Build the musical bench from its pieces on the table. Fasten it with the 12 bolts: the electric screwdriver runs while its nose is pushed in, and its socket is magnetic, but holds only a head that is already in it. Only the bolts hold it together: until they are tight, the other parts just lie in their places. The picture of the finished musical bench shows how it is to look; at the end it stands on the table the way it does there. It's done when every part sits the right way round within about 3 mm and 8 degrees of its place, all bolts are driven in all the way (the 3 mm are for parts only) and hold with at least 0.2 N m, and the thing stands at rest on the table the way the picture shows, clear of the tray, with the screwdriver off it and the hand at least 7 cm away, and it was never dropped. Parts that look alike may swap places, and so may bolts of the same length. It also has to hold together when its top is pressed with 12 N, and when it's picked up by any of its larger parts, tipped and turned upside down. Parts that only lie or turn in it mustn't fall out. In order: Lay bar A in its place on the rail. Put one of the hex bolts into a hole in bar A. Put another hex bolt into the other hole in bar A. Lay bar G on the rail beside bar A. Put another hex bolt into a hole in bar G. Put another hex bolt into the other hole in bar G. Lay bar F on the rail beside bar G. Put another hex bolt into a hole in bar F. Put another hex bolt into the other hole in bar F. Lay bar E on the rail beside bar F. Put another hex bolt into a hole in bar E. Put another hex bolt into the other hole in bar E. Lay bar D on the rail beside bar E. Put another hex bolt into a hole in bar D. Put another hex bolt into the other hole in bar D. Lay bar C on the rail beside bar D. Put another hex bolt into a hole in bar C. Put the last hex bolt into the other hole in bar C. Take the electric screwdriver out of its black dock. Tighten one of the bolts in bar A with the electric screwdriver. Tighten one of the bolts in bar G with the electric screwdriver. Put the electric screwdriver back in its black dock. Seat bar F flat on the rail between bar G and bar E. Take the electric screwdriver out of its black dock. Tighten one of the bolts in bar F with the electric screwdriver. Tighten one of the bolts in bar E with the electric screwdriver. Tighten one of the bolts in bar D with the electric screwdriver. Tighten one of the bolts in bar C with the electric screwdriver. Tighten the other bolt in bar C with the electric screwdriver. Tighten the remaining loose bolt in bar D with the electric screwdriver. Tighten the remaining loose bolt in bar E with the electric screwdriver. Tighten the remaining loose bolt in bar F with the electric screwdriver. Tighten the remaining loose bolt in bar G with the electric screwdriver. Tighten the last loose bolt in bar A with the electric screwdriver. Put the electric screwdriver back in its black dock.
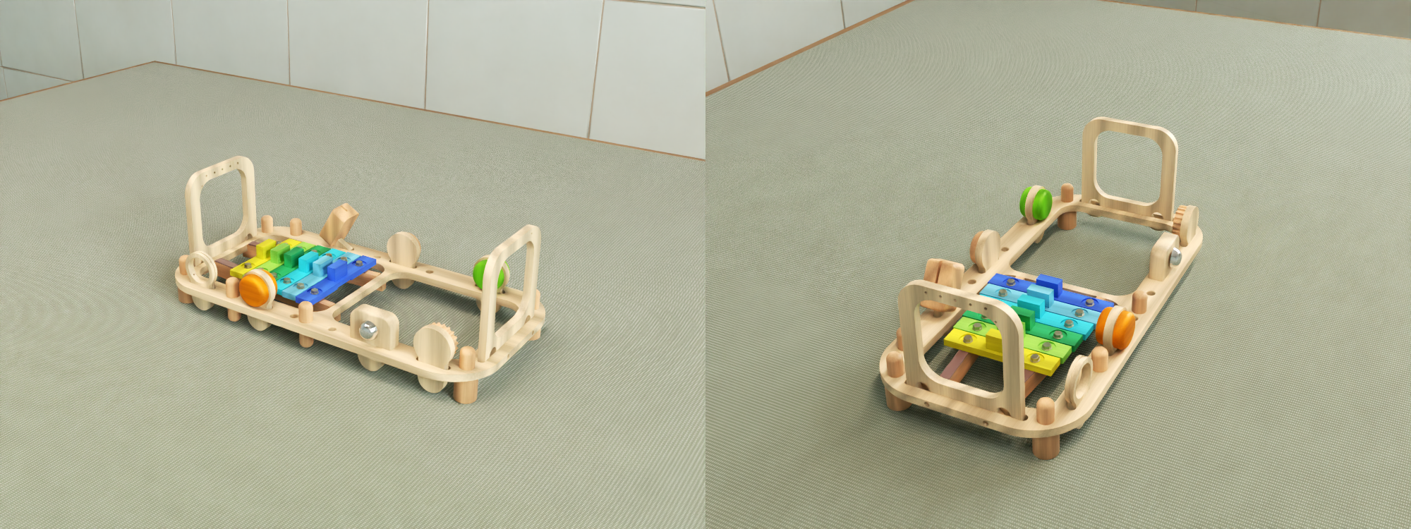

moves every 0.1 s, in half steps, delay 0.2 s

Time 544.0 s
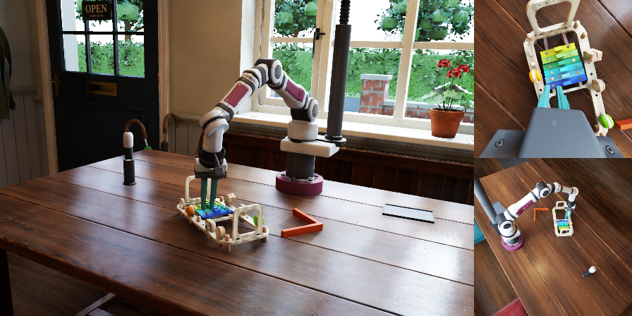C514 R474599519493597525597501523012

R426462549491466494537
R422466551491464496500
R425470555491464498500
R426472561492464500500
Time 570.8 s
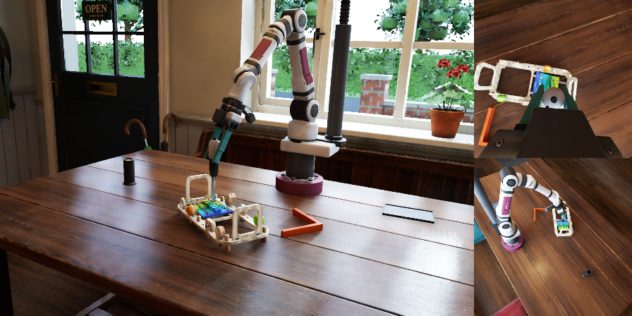C514 R477573537465591476443499582035

hold
hold
hold
hold
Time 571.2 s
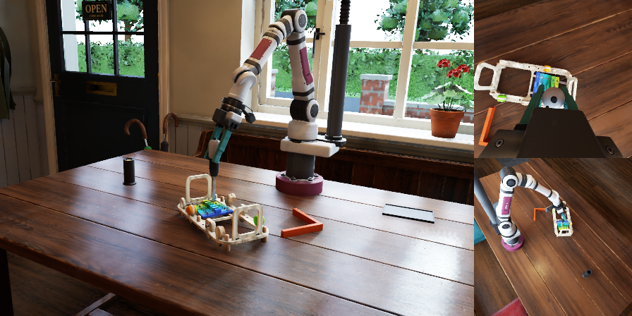C514 R476573537465591476443500582035

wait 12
R502502502498502498500
R505502503498504498500
R507502505
R507502505
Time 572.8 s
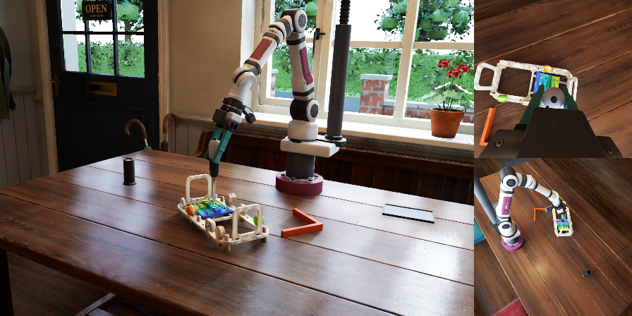C514 R477574538465591476444501583035

R507502505
hold
R502502502
R500504502
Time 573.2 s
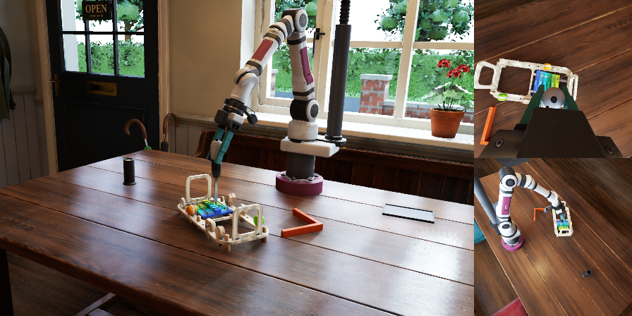C514 R478574539465591476445501583035

R500504502
R500502502
R500502500
R500502500
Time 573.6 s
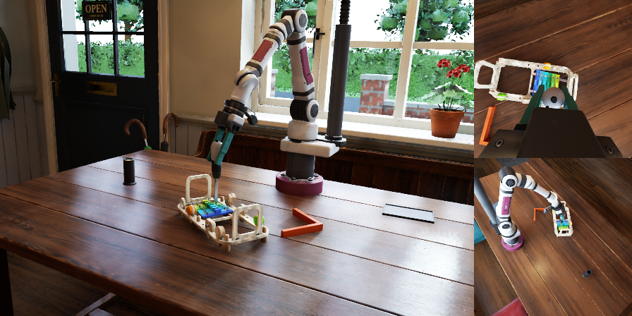C514 R478575539465591476445501583035

R502504502
hold
hold
hold
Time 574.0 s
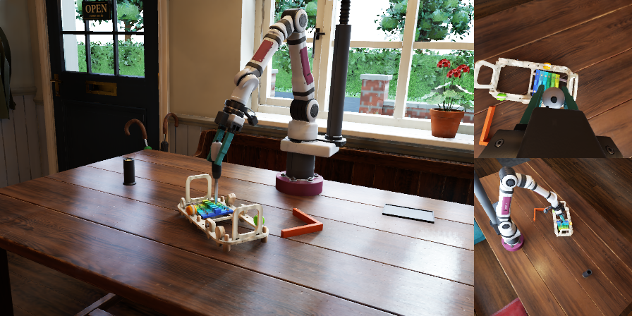C514 R478575539465590476445501583035

hold
R500506502
R500508502
hold
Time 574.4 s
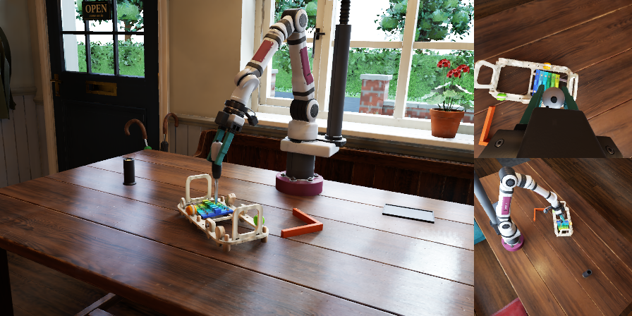C514 R478575539465590475445501583035

hold
hold
hold
hold
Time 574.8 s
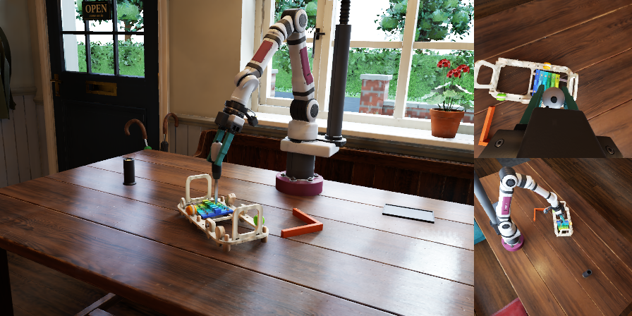C514 R478576539465590475445501583035

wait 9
R500506502
R501506504
hold
hold
hold
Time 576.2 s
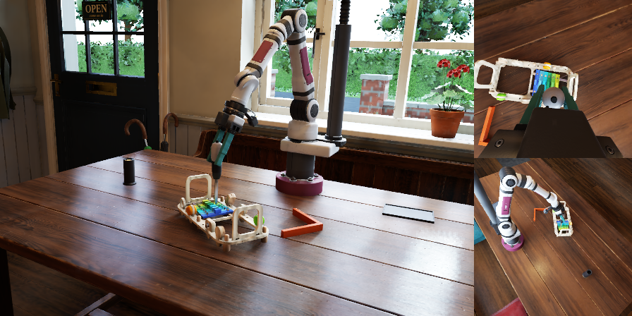C514 R478576539465590475445502583035

R500506500
hold
hold
hold
